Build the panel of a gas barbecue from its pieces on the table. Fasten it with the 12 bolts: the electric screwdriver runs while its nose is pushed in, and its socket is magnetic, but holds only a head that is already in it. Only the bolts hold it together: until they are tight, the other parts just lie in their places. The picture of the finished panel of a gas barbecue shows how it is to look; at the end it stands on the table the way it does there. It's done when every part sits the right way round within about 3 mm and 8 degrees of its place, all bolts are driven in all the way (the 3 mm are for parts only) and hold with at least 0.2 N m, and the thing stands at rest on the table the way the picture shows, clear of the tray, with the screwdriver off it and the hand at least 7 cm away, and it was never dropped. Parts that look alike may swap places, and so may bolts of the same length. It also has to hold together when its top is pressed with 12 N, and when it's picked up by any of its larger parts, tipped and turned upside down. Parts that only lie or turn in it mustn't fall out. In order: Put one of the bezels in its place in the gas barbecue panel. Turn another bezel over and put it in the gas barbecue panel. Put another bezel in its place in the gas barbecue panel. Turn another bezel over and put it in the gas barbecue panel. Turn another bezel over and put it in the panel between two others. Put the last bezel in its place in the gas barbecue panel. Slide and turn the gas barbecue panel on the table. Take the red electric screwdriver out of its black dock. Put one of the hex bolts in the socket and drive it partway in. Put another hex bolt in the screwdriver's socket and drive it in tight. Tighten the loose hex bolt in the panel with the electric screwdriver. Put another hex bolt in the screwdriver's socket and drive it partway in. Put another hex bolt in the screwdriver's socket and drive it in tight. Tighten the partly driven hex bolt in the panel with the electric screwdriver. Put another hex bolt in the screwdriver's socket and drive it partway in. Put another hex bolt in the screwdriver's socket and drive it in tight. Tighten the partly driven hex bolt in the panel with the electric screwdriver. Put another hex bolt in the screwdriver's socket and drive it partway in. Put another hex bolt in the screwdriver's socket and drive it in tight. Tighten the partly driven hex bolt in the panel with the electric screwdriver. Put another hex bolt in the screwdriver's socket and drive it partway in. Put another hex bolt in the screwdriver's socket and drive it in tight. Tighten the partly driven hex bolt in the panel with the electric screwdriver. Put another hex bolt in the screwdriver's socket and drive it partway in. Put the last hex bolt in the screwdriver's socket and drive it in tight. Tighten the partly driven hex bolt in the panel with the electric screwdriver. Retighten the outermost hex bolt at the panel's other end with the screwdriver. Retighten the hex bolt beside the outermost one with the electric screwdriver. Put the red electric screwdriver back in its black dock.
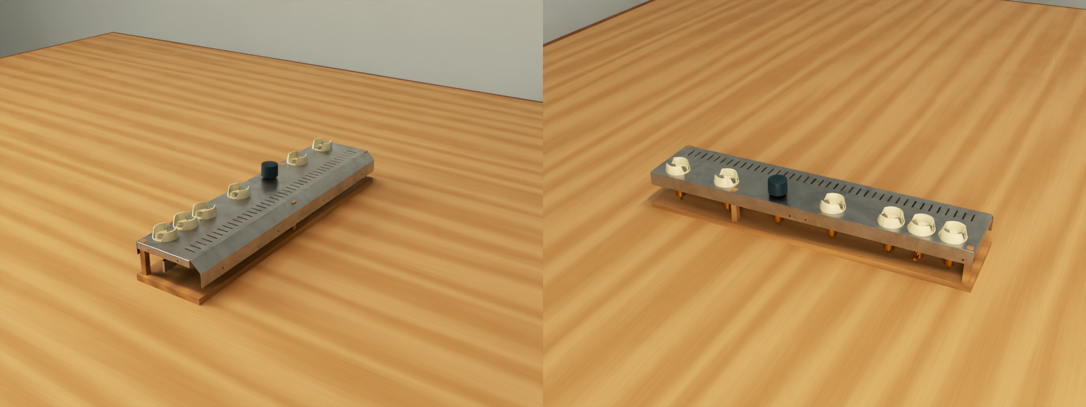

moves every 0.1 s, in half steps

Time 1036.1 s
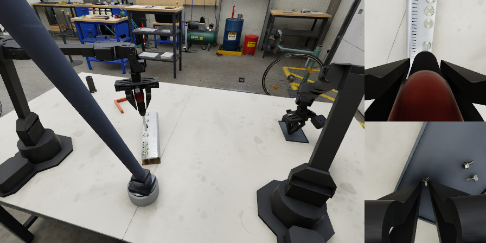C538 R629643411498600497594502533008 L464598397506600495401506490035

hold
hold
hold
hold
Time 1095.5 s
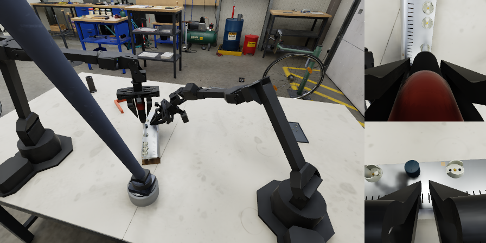C538 R467631418428569491489502599008 L463606396504600495401504488035

L497510500
hold
hold
hold
hold
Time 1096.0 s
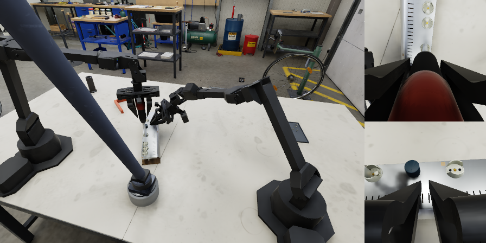C538 R467631418428569491489502599008 L463606396504600495401504489035

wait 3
L497508500
L500486500500500497500
L504462499501500492500
L504450499502500489500
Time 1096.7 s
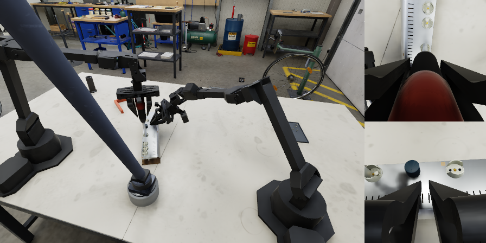C538 R467631418428569491489502599008 L463606396505600495401504489035

L504446499
L504440499
L503432498
L502432499
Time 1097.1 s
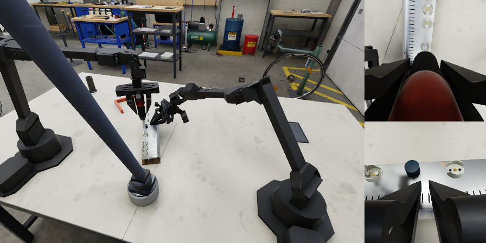C538 R467631418428569491489502599008 L463602396505600495401504489035

L502436499
hold
hold
L504458499
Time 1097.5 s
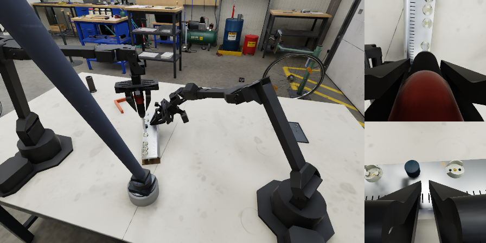C538 R467631418428569491489502599008 L463600396505600495401504490035

hold
hold
hold
hold
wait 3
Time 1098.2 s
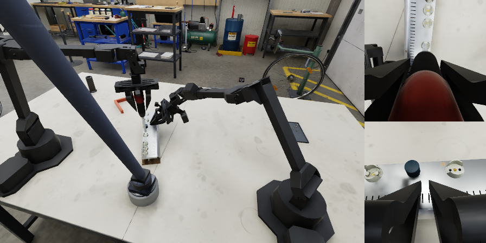C538 R467631418428569491489502599008 L463599396505600495401504490035

hold
hold
hold
hold
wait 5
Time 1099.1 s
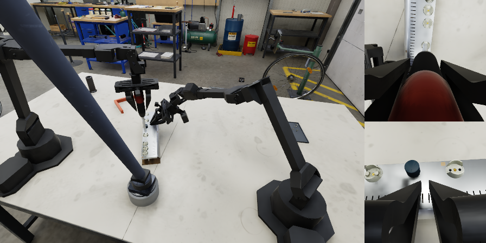C538 R467631418428569491489502599008 L463599396505600495401505490035

L502466499
hold
hold
hold
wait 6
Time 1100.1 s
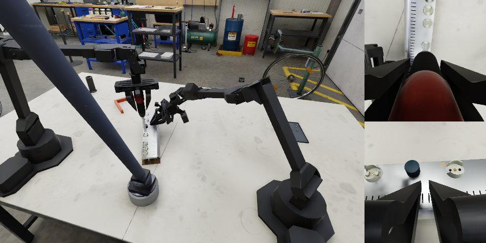C538 R467631418428569491489502599008 L463599396505600495401505490035

hold
hold
hold
hold
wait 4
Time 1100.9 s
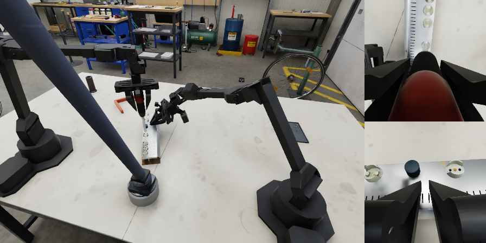C538 R467631418428569491489502599008 L463599396505600495401505490035

hold
hold
hold
hold
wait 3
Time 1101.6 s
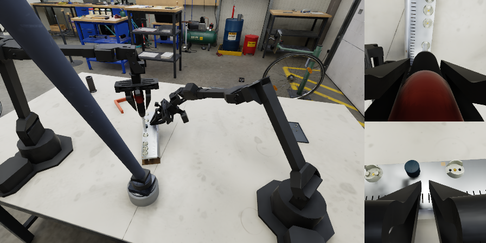C538 R467631418428569491489502599008 L463599396505600495401505490035

hold
hold
hold
hold
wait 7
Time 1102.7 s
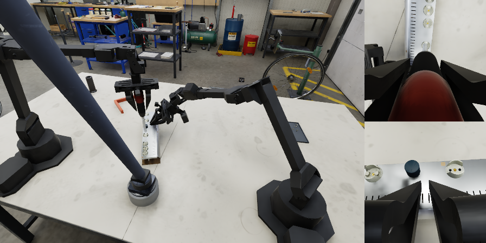C538 R467631418428569491489502599008 L463599396505600495401505490035

hold
hold
hold
hold
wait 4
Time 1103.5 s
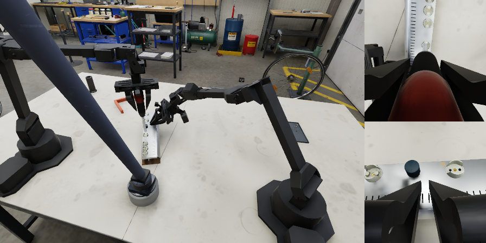C538 R467631418428569491489502599008 L463599396505600495401505490035

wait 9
R506516498500498497500
R498476504504500502500
R493444507507500507500
R493432507
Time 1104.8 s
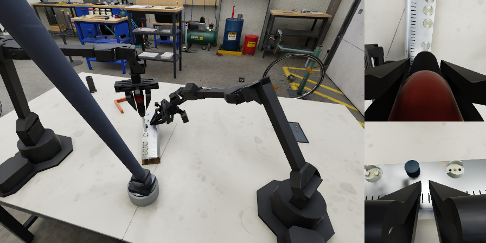C538 R467631418428569491489502599008 L463599396505600495401505490035

R497424507
R510418507511500505500
R530414508515500504503
R553416509517500500500
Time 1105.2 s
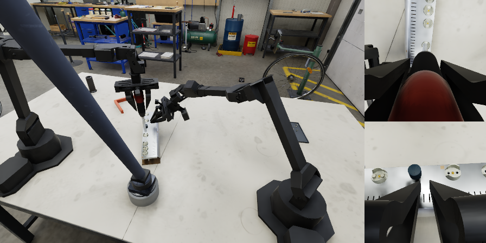C538 R468628417429570491489502599010 L463599396505600495401505490035

R577420511520498498500
R598422513525498494500
R617424512529496492500
R630428510529496489500
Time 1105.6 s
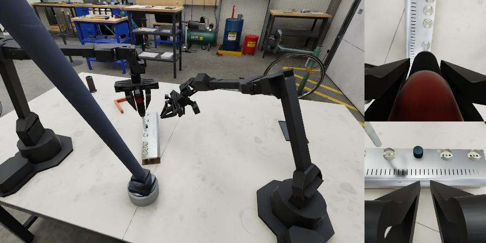C538 R482621418433574496486493599011 L463599396505600495401505490035

R636436508529494486500
R636444508528494485500
R637452505528494485500
R637460505527494483500
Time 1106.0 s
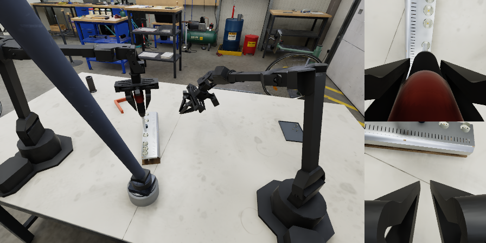C538 R504616419440580504482481597011 L463599396505600495401505490035

R640468506526492481500
R642474509523492481500
R642480509520492480500
R643482508519492479500
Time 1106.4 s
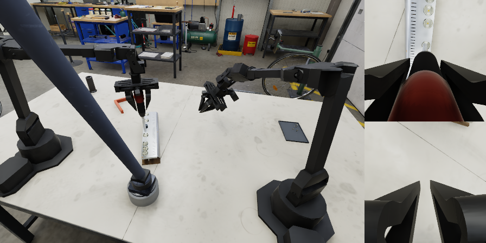C538 R526616420449586510474474593011 L463599396505600495401505490035

R642484506519492479500
R641484504516490478500
R642486502516490478500
R643486500514490478500
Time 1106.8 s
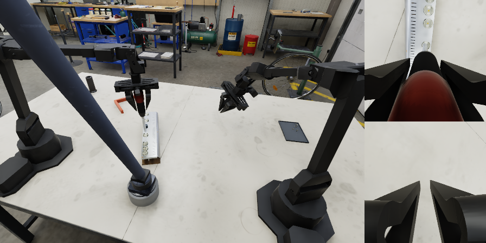C538 R548617420460591514465471589011 L463599396505600495401505490035

R642488502514490478500
R640488503511490477500
R640490506508490477500
R639494508505490477500
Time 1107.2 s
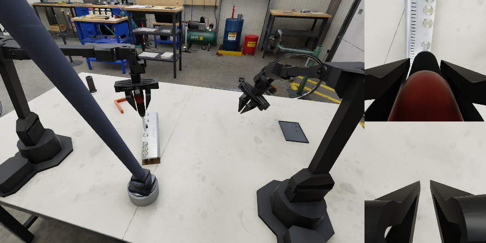C538 R570618420470594515456473586011 L463599396505600495401505490035

R639498511504488478500
R641500514504488478500
R642506516502488479500
R643510513499490478500
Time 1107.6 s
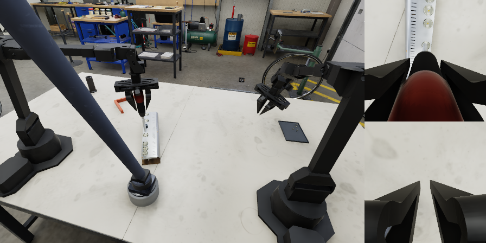C538 R592620421481597513447479582011 L463599396505600495401505490035

R643514513498488480500
R641520512496488481500
R639526511496488481500
R633534510494490482500
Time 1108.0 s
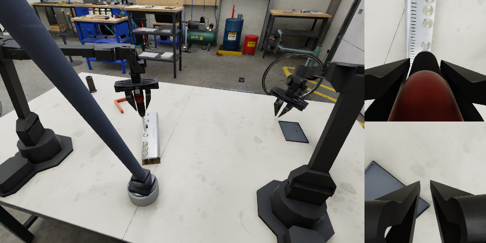C538 R614625421490599509440487579011 L463599396505600495401505490035

R624538512496492484500
R611540511497492485500
R594538511498494487500
R573532512500494490500
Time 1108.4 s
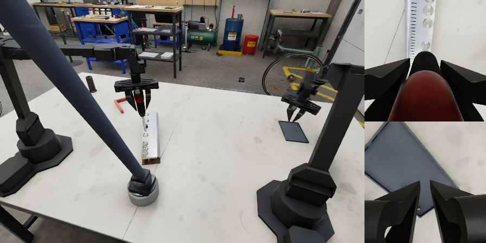C538 R632633421497600504435495576011 L463599396506600495401505490035

R551526513501496492500
R531518512
R518510512
hold
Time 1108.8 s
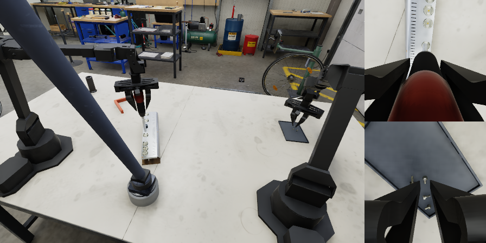C538 R637638422499600502434498575011 L463599396506600495401505490035

hold
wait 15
R506496505503502498500
R501506502502506499500
R500512500500510500500
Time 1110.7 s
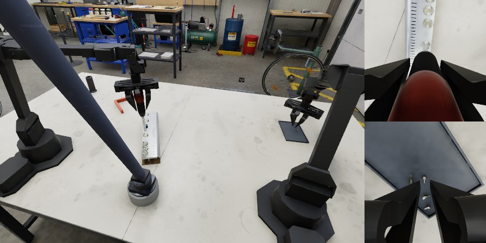C538 R637639422500600503435497576011 L463598396506600495401505490035

R498516497500512500500
R498514497500510500500
R499510498
hold
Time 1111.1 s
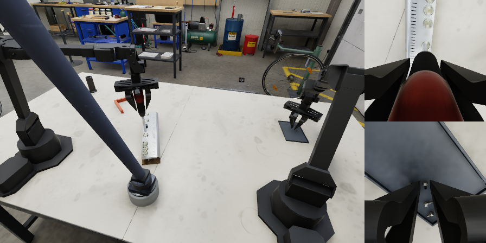C538 R637641421499600502439498579011 L463598396506600495401505490035

hold
hold
hold
hold
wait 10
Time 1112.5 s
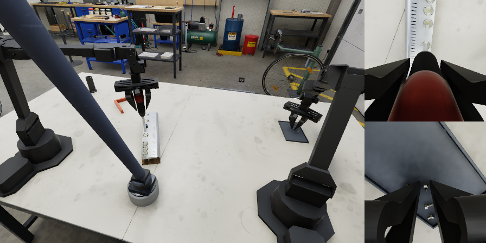C538 R637642421499600502439498579011 L463598396506600495401505490035

hold
hold
R501496504502502499497
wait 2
R501494504502500499497
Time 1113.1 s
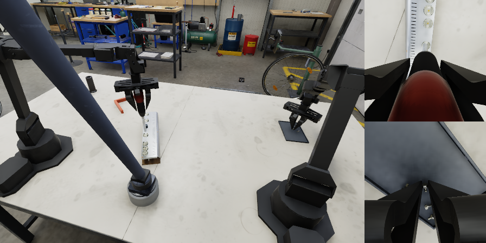C538 R637642421499600502440498580007 L463598396506600495401505490035

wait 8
R503480508505500496500
R505466514509500496500
R504460516509498496500
R504458519
R501466519508496497500
